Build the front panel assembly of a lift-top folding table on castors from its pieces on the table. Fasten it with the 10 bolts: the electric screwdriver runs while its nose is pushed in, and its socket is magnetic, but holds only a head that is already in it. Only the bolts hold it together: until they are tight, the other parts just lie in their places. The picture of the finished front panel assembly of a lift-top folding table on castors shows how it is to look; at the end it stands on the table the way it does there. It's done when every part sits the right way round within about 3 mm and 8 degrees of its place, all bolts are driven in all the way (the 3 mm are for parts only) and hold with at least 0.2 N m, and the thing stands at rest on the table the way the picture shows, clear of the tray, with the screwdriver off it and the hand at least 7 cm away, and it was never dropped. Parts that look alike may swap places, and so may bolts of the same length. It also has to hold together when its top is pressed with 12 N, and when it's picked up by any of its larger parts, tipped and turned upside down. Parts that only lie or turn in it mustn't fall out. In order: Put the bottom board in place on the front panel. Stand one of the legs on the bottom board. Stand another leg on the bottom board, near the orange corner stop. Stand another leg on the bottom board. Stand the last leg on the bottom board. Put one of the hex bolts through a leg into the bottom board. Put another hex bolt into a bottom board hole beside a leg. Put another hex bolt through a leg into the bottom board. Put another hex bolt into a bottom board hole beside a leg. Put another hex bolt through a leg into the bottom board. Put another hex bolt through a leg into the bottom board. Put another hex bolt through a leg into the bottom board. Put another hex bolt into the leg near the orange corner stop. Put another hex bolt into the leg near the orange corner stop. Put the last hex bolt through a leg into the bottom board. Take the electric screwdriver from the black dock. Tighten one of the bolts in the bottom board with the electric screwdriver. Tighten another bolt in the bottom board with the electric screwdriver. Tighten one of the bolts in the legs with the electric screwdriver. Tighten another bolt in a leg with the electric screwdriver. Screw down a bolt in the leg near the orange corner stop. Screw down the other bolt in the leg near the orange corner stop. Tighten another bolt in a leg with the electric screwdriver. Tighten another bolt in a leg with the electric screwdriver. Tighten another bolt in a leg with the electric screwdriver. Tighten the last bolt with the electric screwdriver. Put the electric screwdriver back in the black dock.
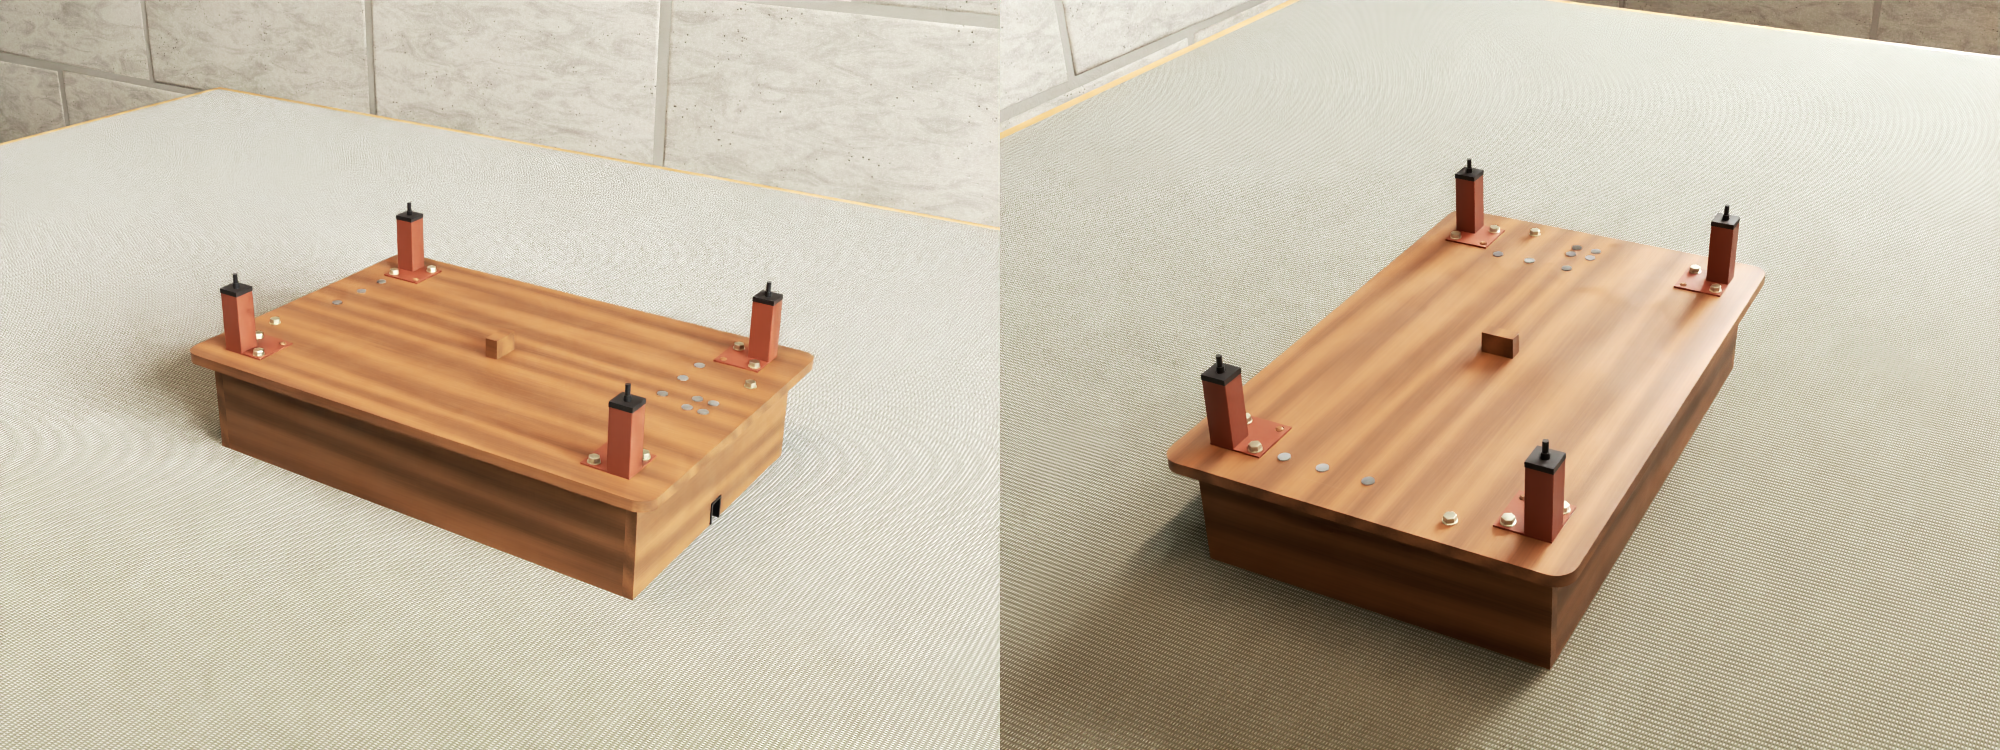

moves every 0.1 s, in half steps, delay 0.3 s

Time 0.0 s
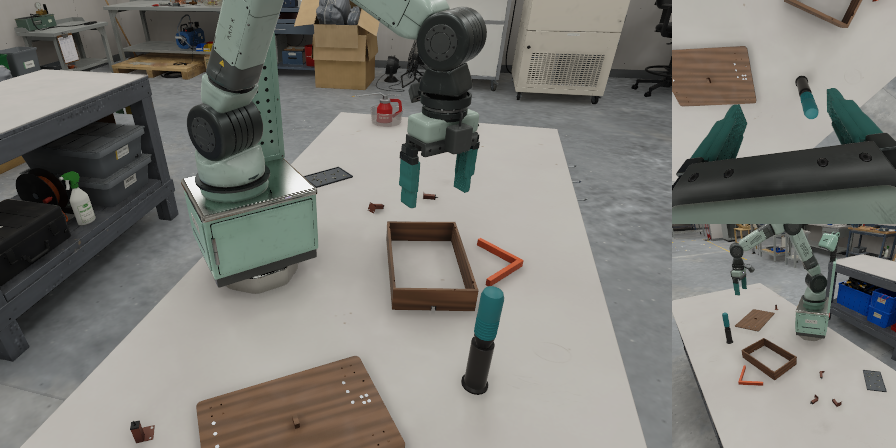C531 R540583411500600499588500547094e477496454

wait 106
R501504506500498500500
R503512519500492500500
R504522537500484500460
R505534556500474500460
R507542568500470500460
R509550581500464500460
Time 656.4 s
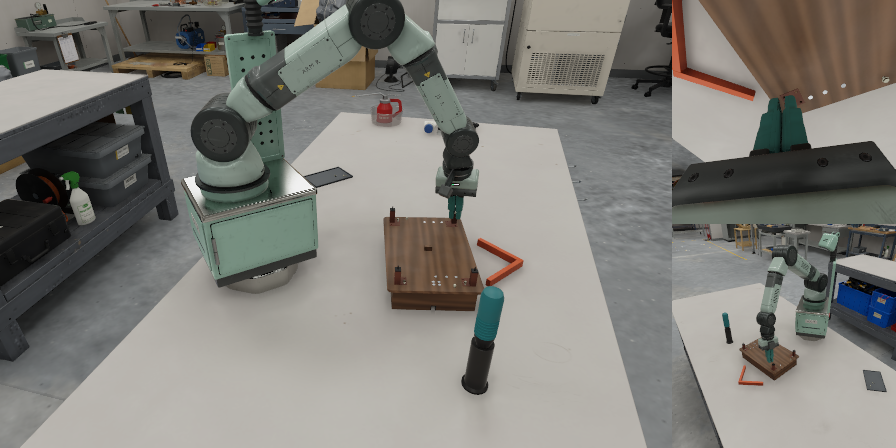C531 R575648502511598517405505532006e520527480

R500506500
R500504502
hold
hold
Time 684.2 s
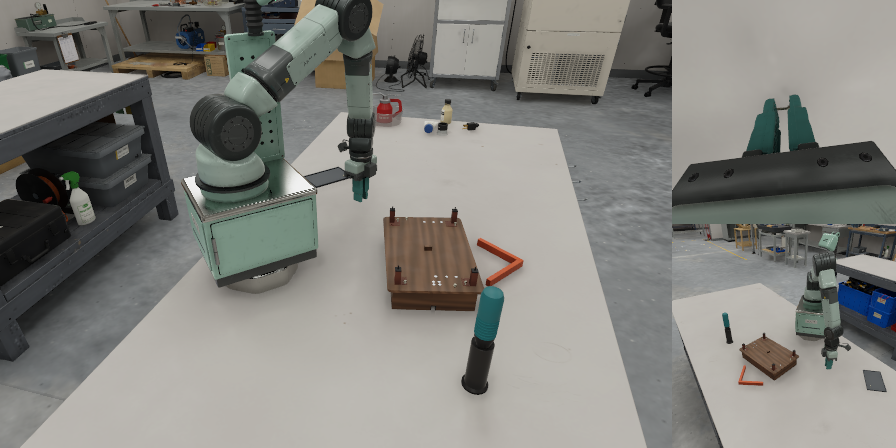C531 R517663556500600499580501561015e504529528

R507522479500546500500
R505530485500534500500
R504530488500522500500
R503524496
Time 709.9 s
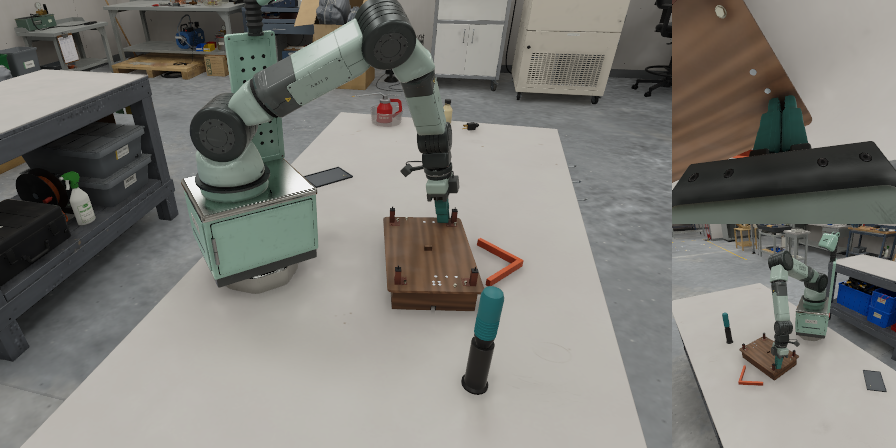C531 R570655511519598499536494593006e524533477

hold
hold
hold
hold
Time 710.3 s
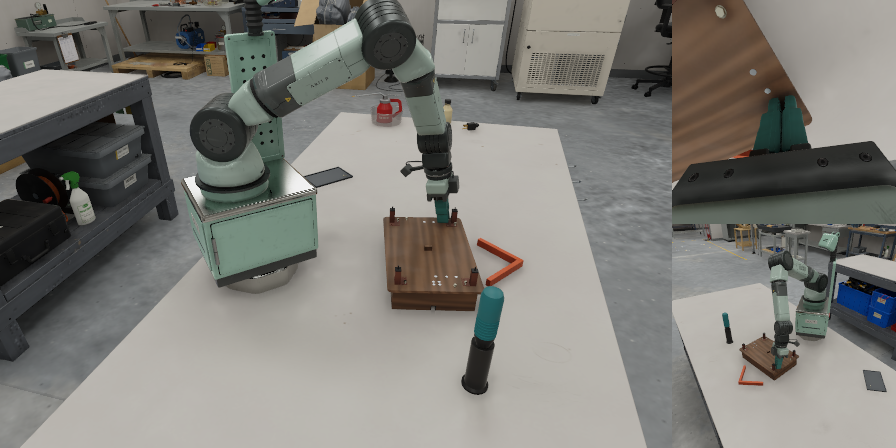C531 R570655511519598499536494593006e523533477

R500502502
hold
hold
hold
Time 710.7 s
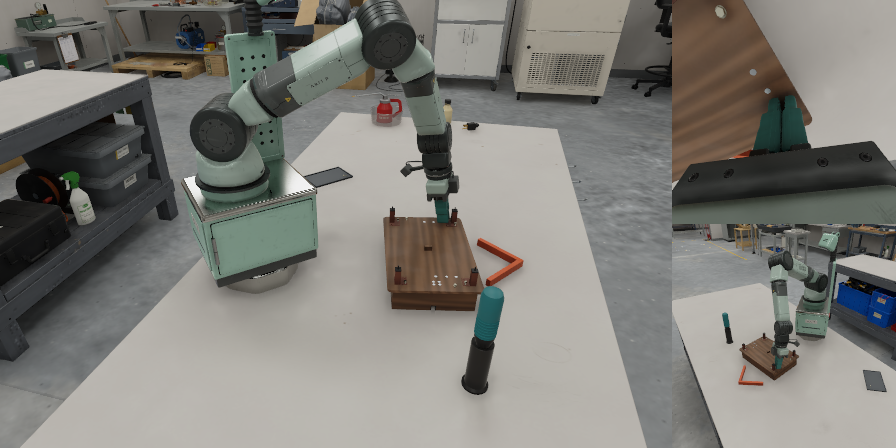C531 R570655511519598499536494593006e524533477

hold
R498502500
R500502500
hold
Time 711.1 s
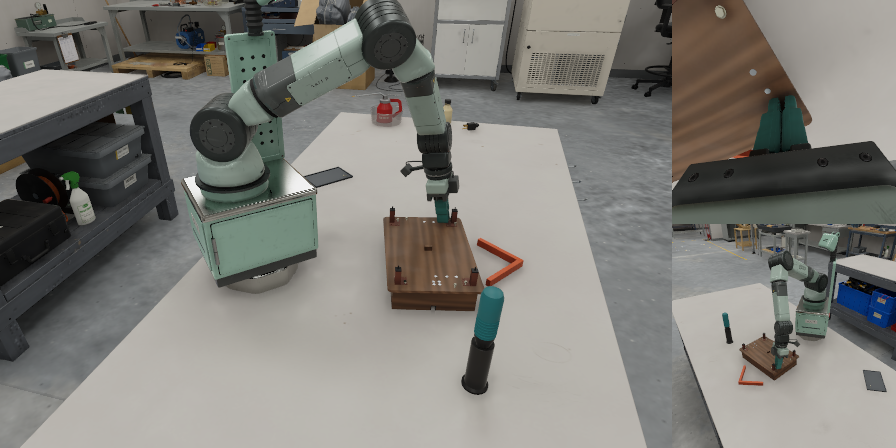C531 R570655511519598499536494593006e524533477

hold
hold
hold
hold
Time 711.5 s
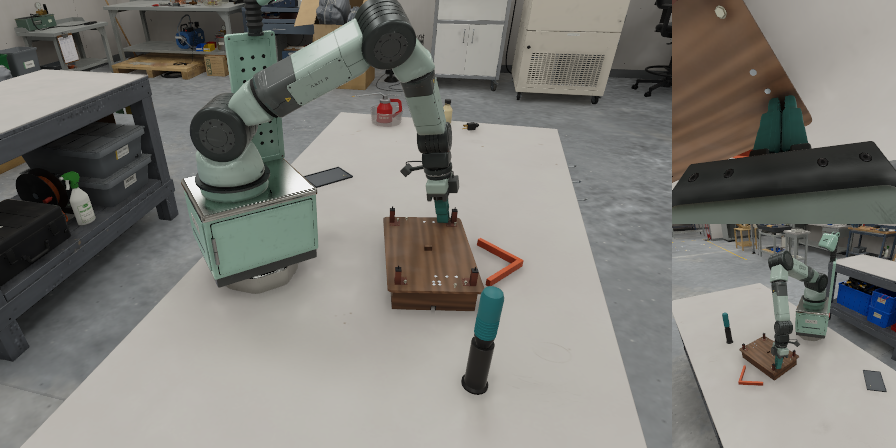C531 R570655511519598499536494593006e523533477

hold
hold
hold
hold
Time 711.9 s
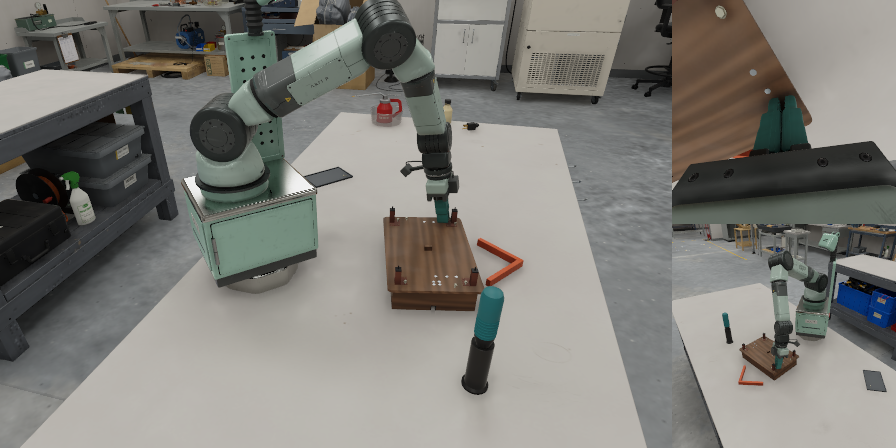C531 R570655511519598499536494593006e523533477

hold
hold
Re488482559
hold
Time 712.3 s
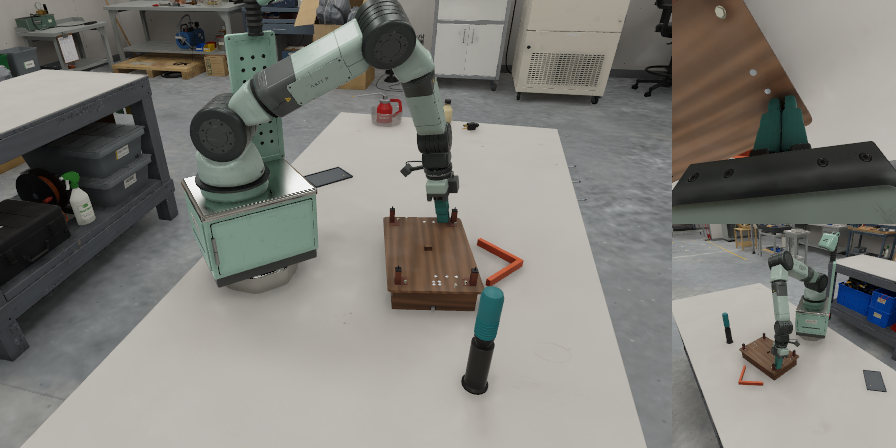C531 R570655511519598499536494593006e523533477

R500502500498500500500
R498500500
R500500500500498500514
R500500500500498500508
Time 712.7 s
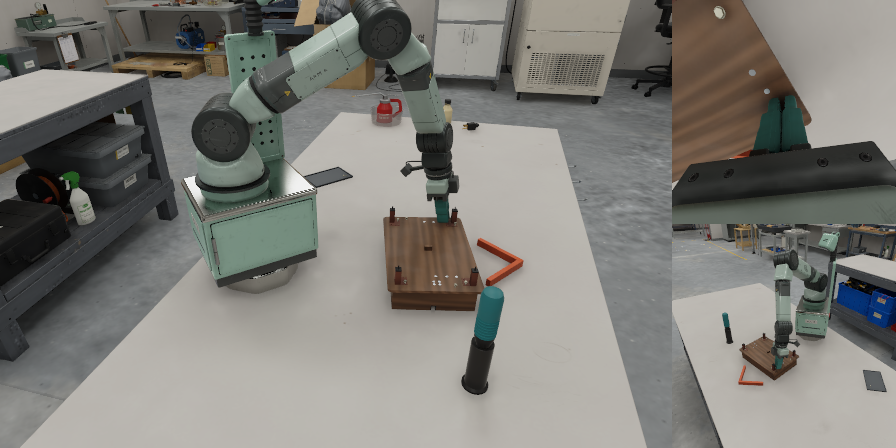C531 R570655511519598498536494593006e522530484

hold
hold
hold
hold
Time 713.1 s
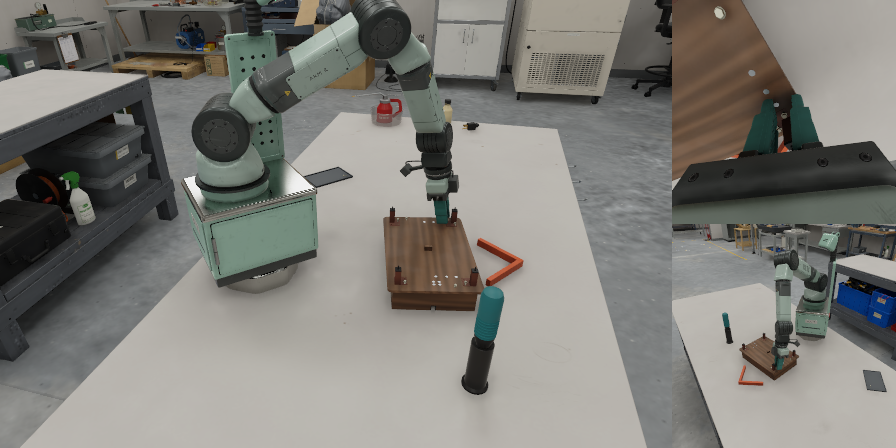C531 R570655512519598498535495593020e522530484

R500492500
R498478500
R496468501
R493468503
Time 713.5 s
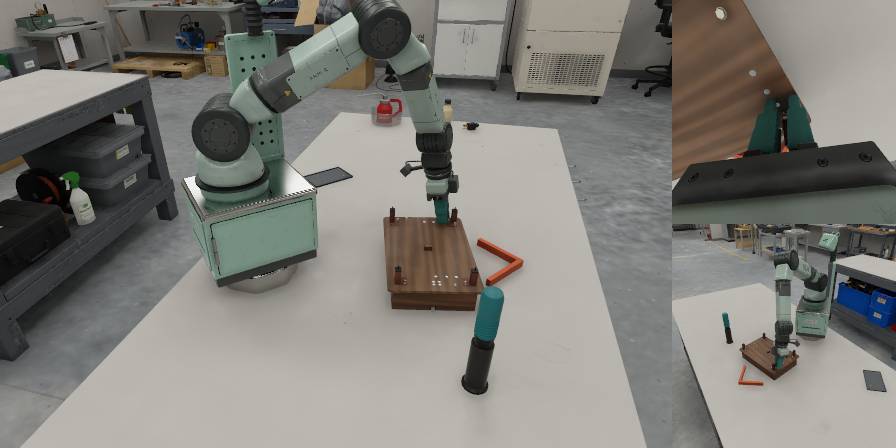C531 R570654511519598498535495593014e522530484

R493476503
R496490501
hold
hold
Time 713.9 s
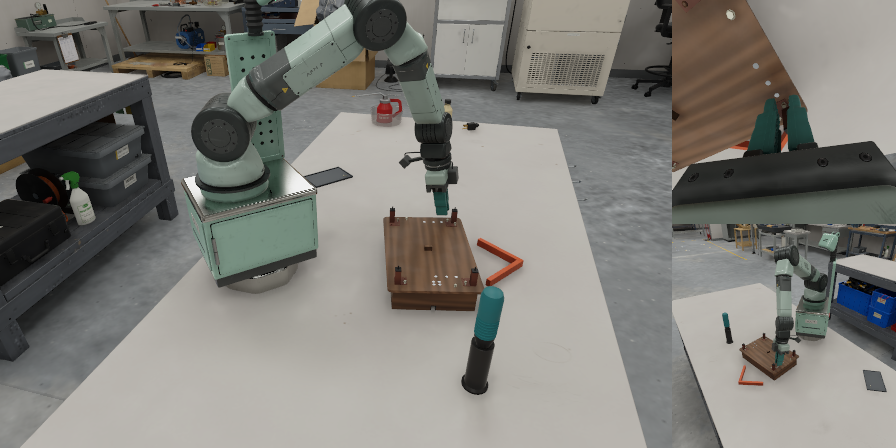C531 R568648512519598498535495593014e519525483

hold
hold
hold
hold
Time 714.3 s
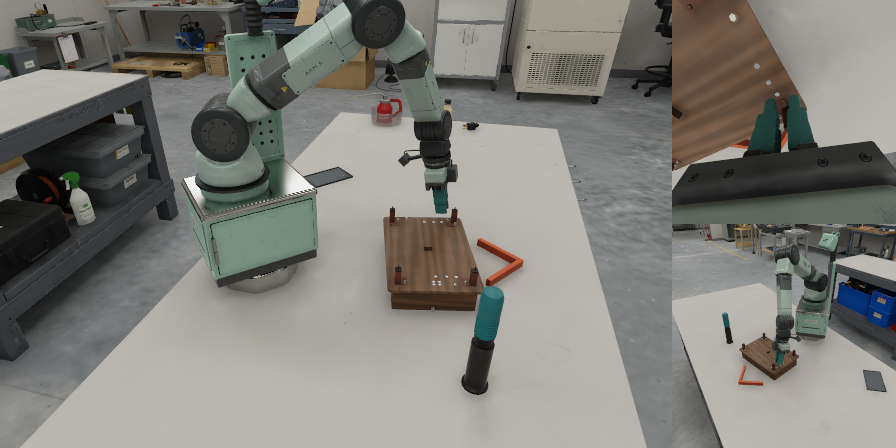C531 R568648512519598498535495593014e519525483

hold
hold
hold
hold
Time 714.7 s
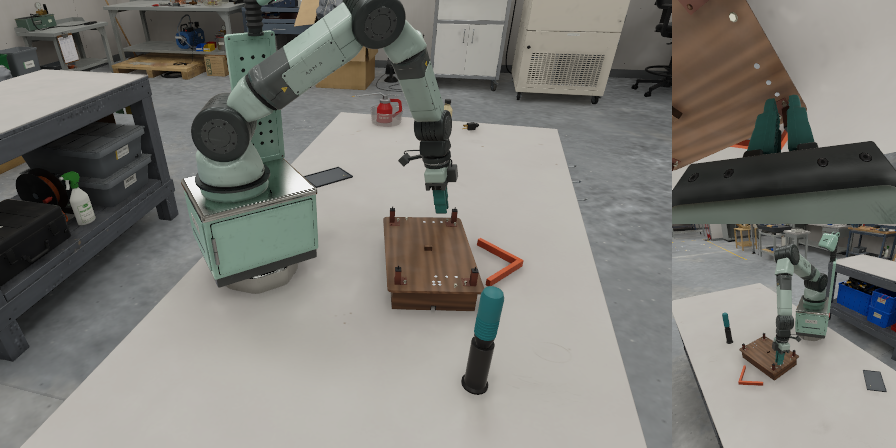C531 R568648512519598498535495593014e519525483

hold
hold
hold
hold
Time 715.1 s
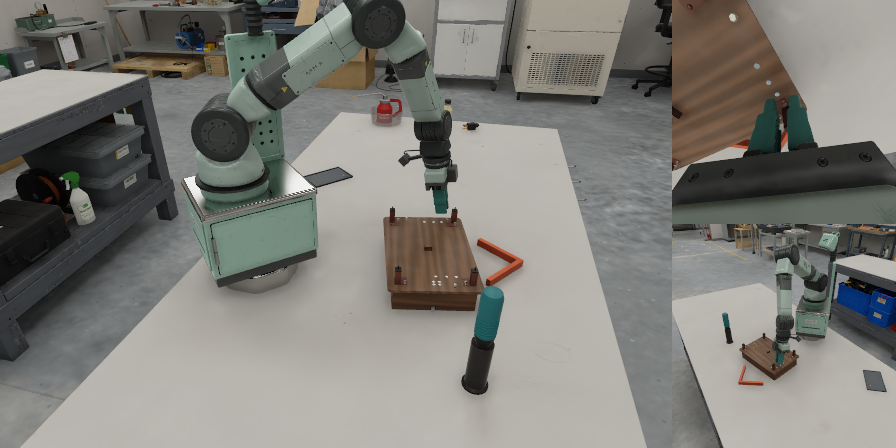C531 R568648512519598498535495593014e519525483

hold
hold
hold
hold
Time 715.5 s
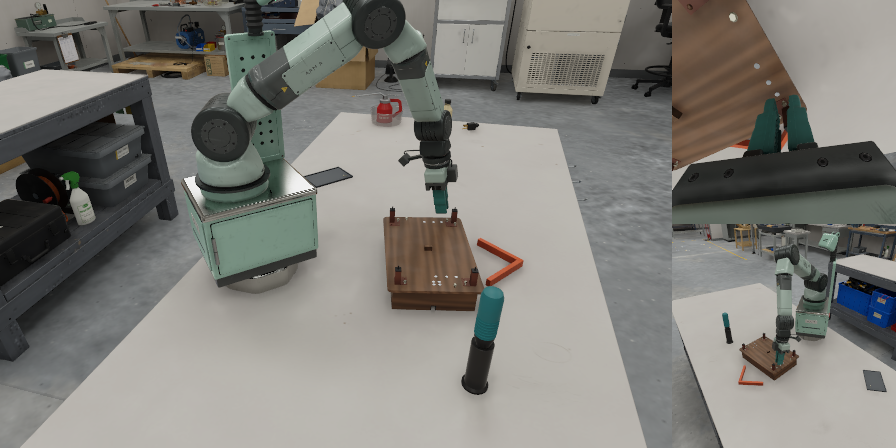C531 R568648512519598498535495593014e519525483

hold
hold
hold
hold
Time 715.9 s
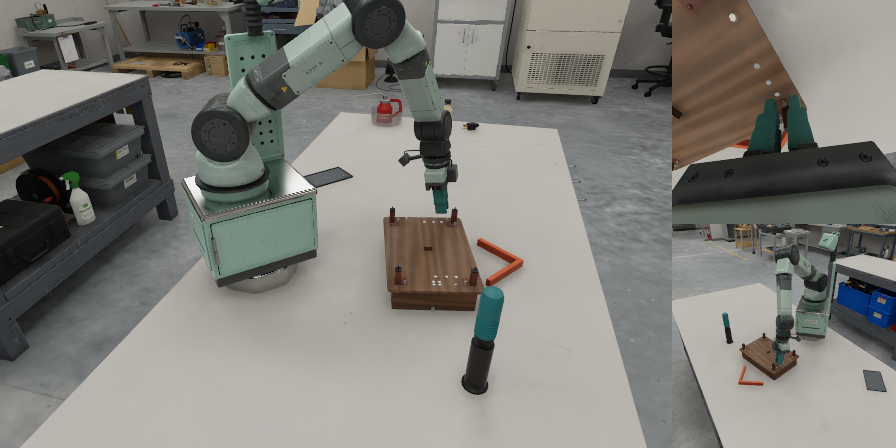C531 R568648512519598498535495593014e519525483

hold
hold
hold
hold
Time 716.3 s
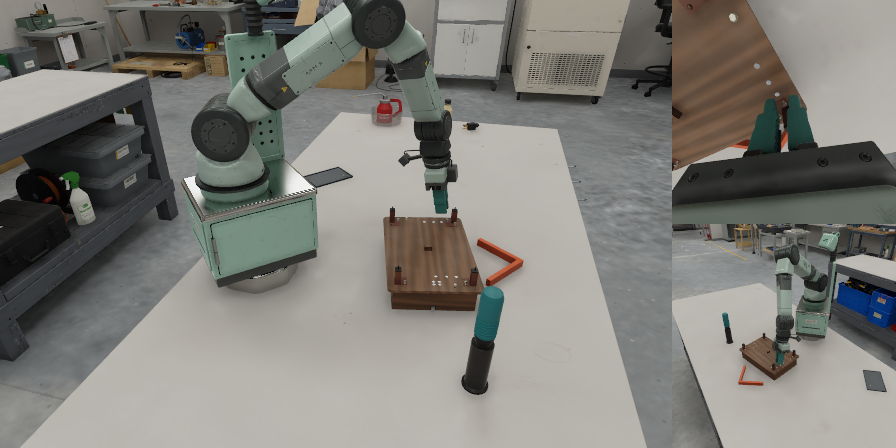C531 R568648512519598498535495593014e519525483

hold
hold
hold
hold
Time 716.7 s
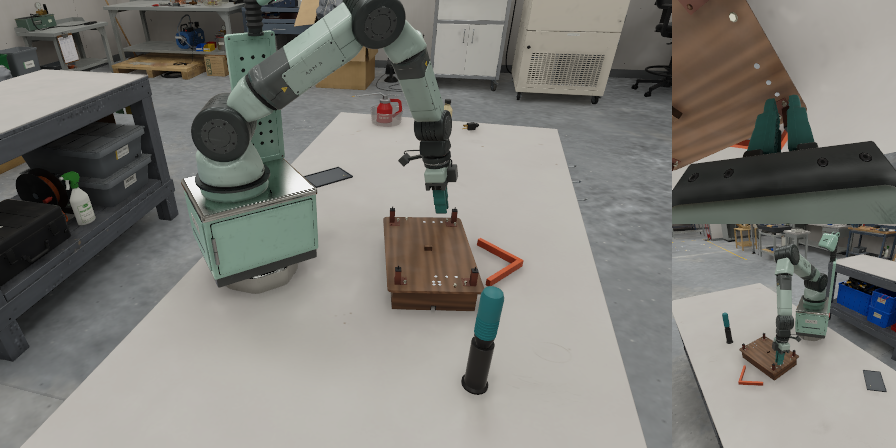C531 R568648512519598498535495593014e519525483

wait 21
R500498500
R498484502500498500500
R495468507498492500500
R481464529498470502500
R465470555499444504500
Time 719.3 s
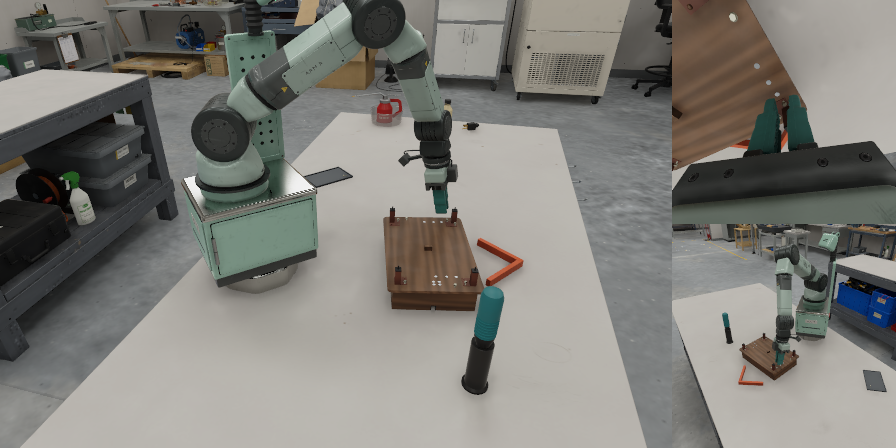C531 R568647512519598498535495593014e518524482

R451490575499424504500e502504486
R443508590499410504500
R438516595497406506500
R438516595497406504500
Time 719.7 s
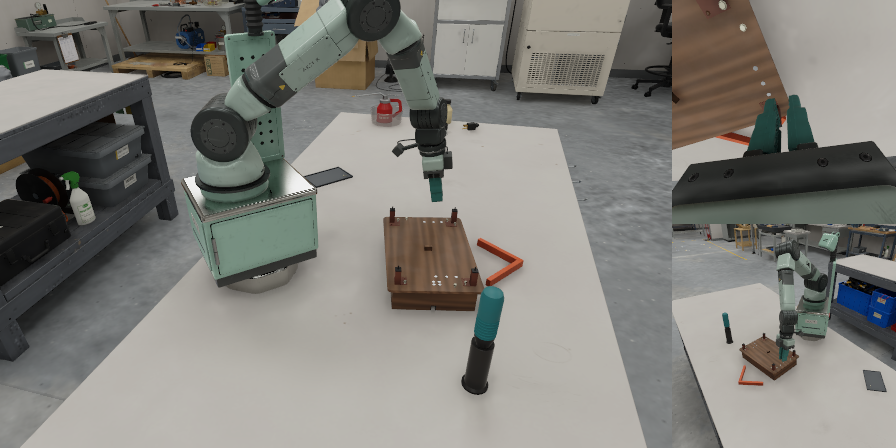C531 R563641521518598503506496600014e516521480

R439518591497406504500
R437520591495404503500
R437518591496406501500
R439518589496406501500e523554544
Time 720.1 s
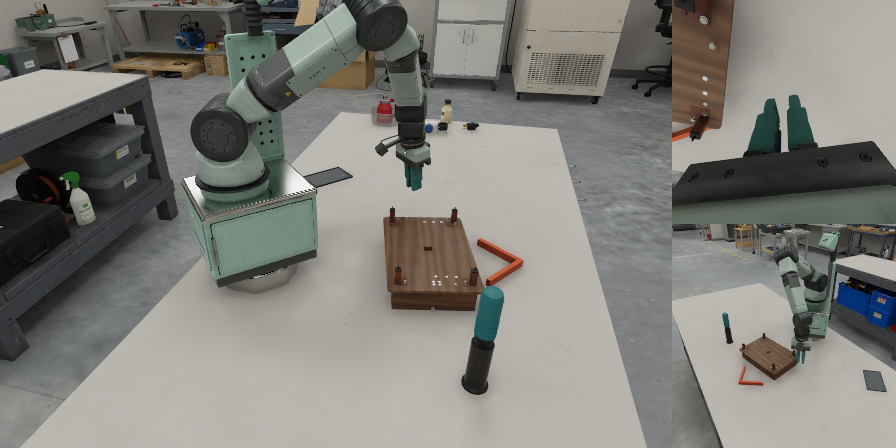C531 R551643539511599510446497584014e520526482

R439518587496406501500
R439518587496406499500
R439518587496404497500
R441518588496404497500e498554577
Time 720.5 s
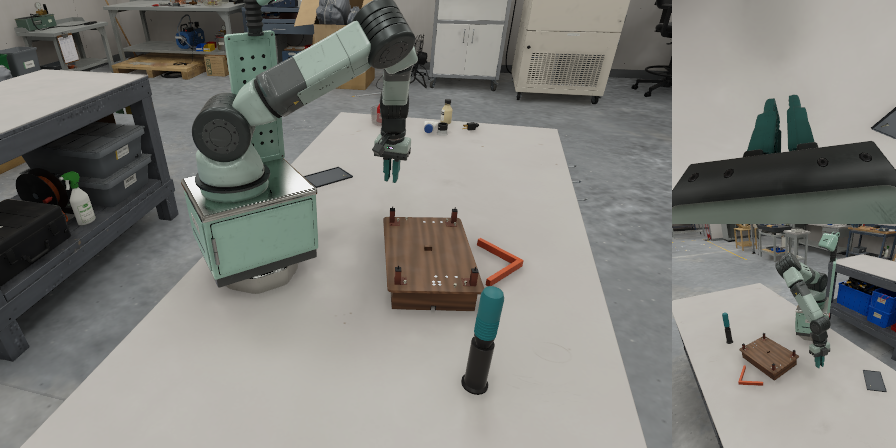C531 R536648561500600510402498519014e526540494

R441516590497406495500
R443516588499408496500
R443518588499406496500e477550581
R443518588499406494500
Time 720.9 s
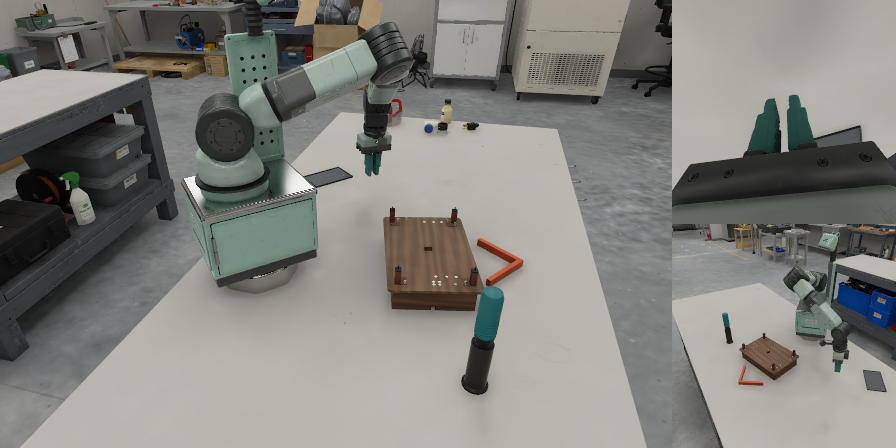C531 R523652581496600505415499448014e525552511

R446516584501412494500
R451516579501420496500
R459522564501432496500e465542555
R468526549503446496500
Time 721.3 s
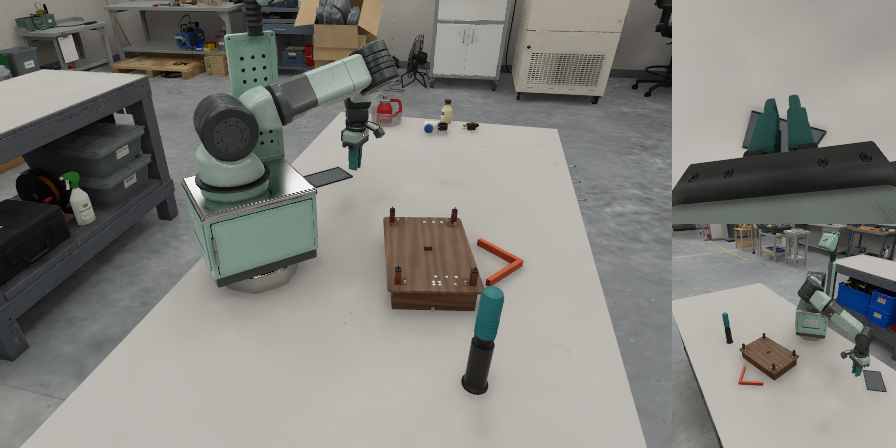C531 R510656601498600501470500405014e518562530

R481526529502468498500
R492524515502484500500
R497518506
R498508502500498500500
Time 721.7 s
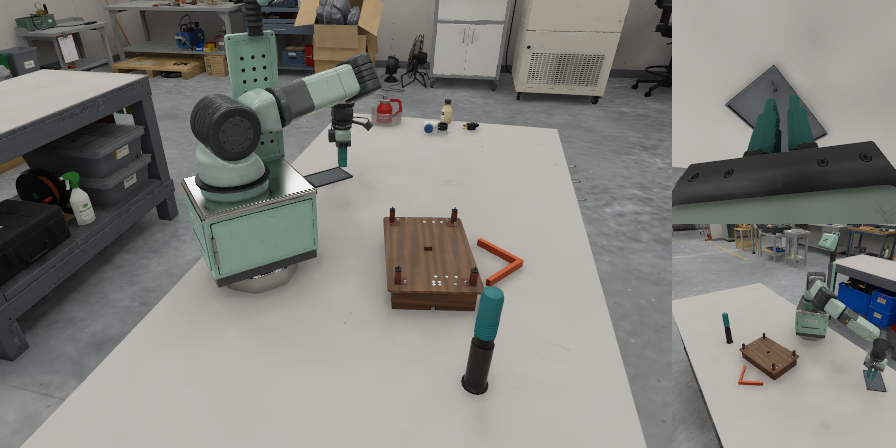C531 R502660614500600500516501401014e512570540

R500504500
hold
R500502500
hold
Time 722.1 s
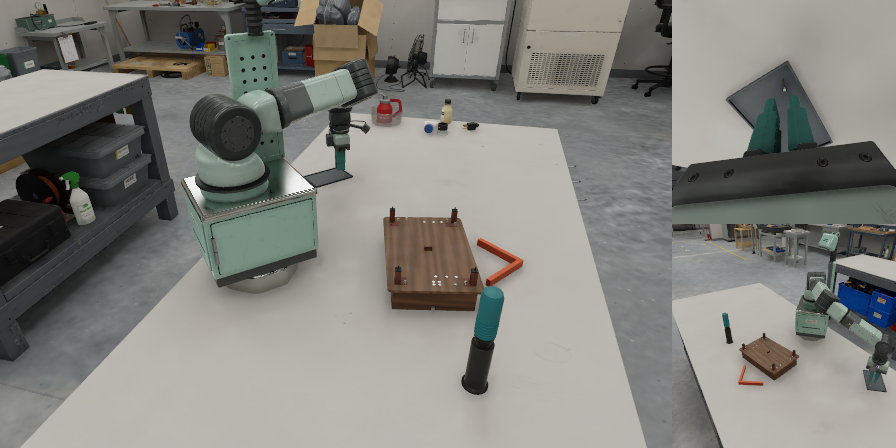C531 R501664615499600501521501402014e511572541

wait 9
R500502500
R500514500
R500524498
R500526500
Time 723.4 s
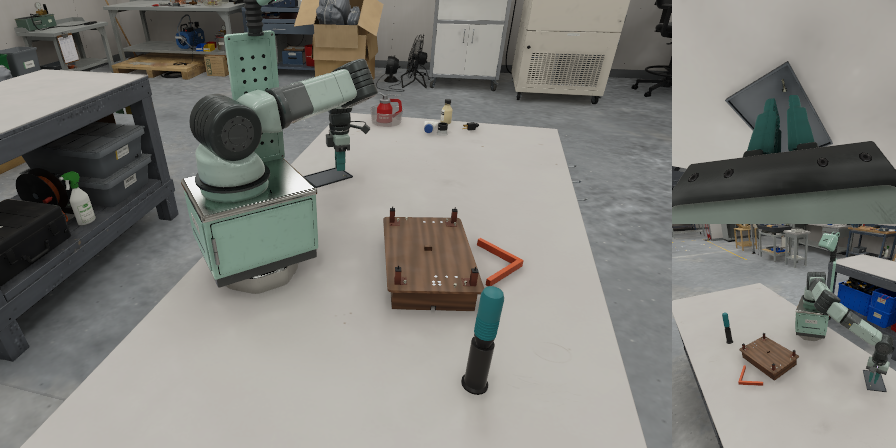C531 R501664615499600501521501402014e511572541

R502522500
R502518500
R502512500
hold
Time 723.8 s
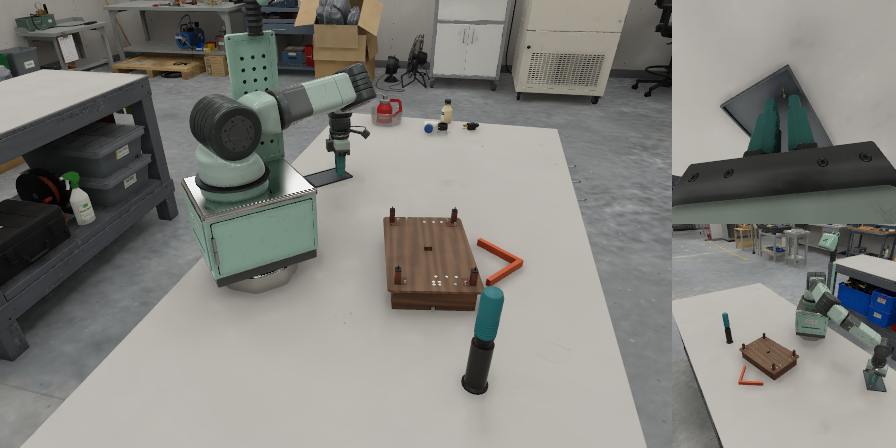C531 R501669615499600501521501402014e510575541

hold
R500500500502498500486
hold
R500500500500500500500
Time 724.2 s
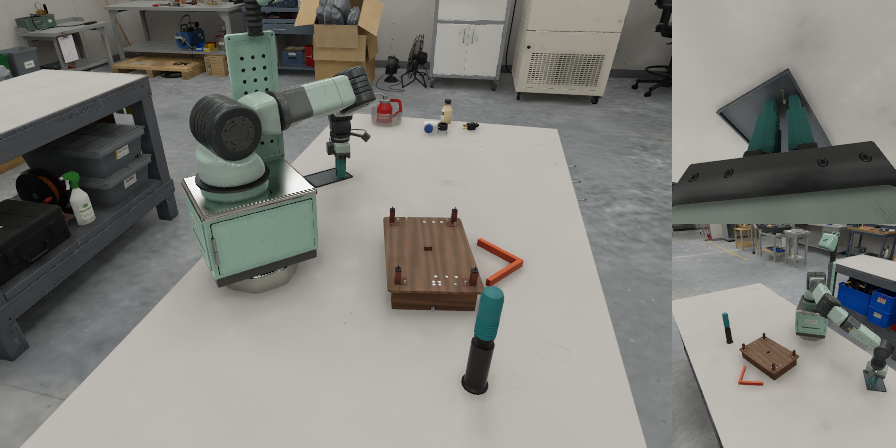C531 R502671615499600501521501402014e510577542

hold
hold
hold
hold
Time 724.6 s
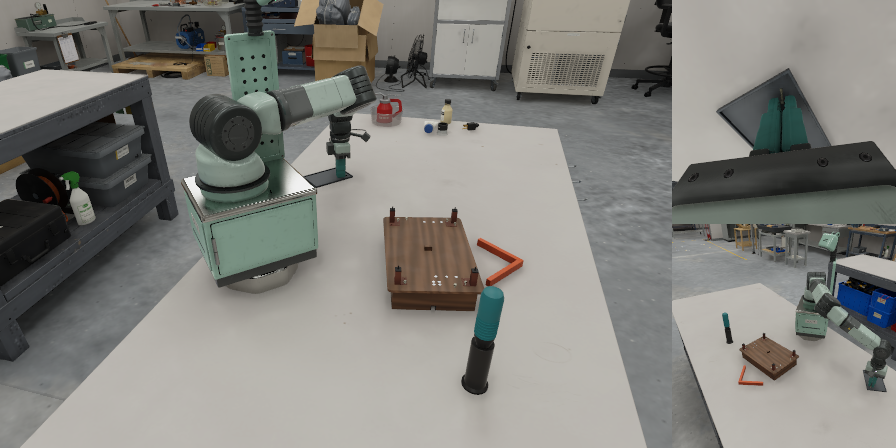C531 R501671615499600501522501402006e510576541

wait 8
R500492498500502500500
R500474498500504500500
R504460488500516500500
R511456471500542500500e523462471
R516466454500564500500
R520484442500580500500
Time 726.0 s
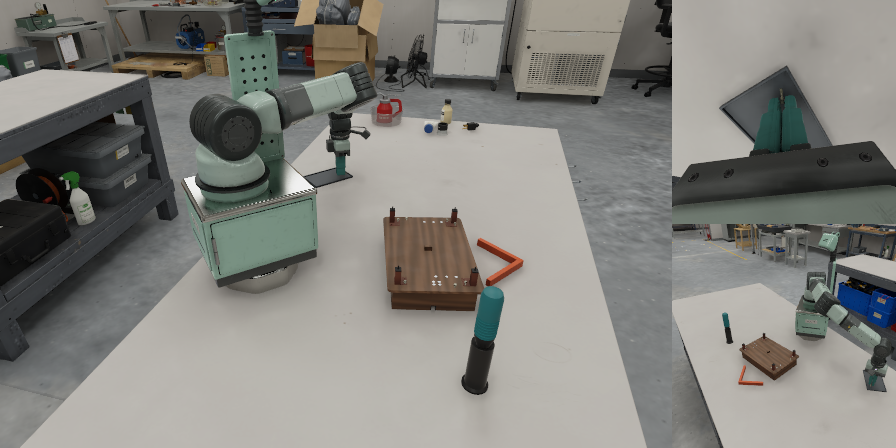C531 R502667614500600501519502402006e511575541

R522498437498590502500
R523502435498594502500e523470457
R523504431500596500500
R523504433500594500500
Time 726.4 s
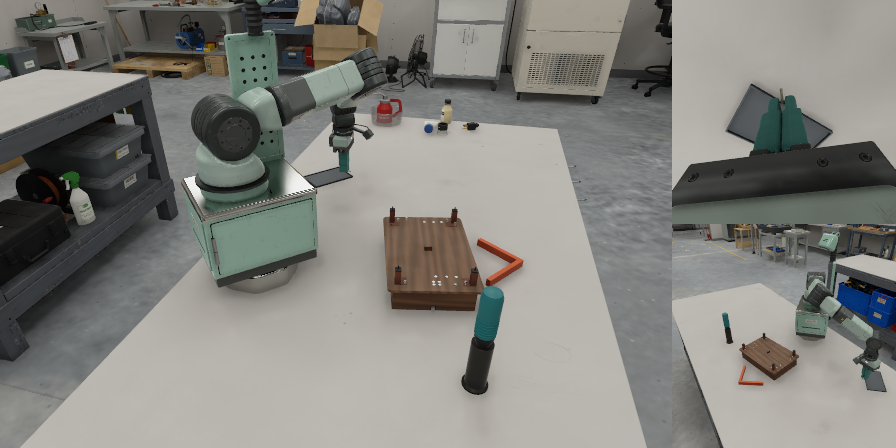C531 R506662602500600502459502409006e517563531

R521502434500592502500
R523502435500594502500e512466461
R523502435500594500500
R523502435498594500500
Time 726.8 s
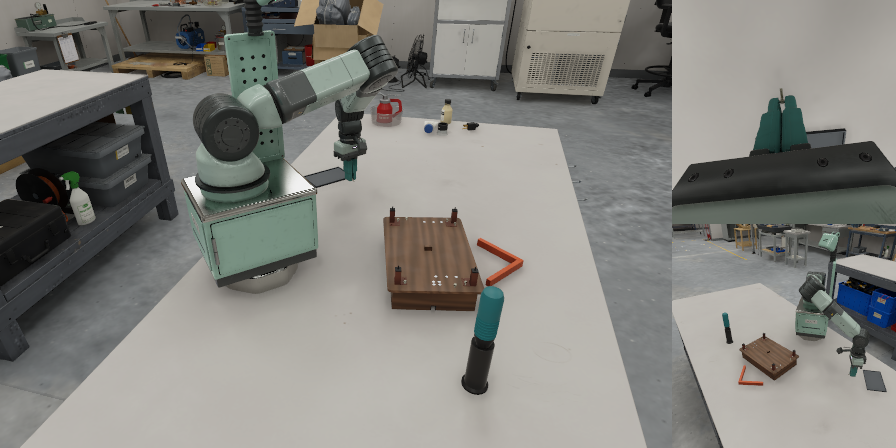C531 R511662587501600501409502459006e521555522

R523502435498594502500e505470466
R522502437500592502500
R522504437500592500500
R522504439500590500500e498472473
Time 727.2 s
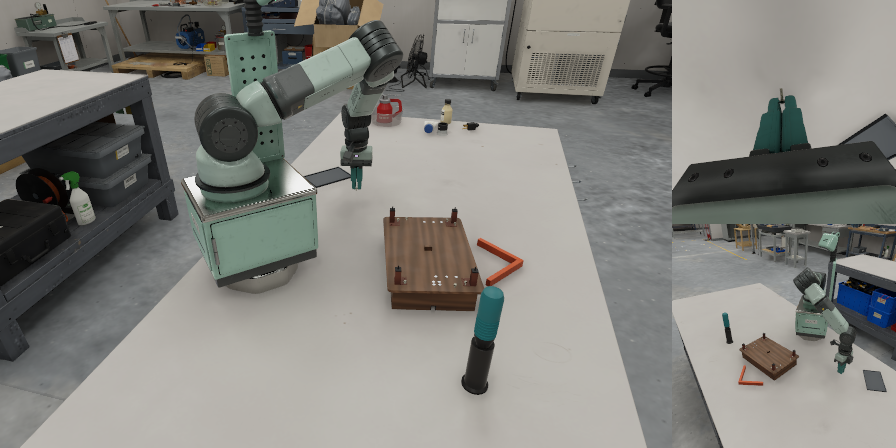C531 R516663572501600500404501529006e522547514

R522502439500586500500
R519500444500578500500
R516504452500570500500
R515510460500560500500
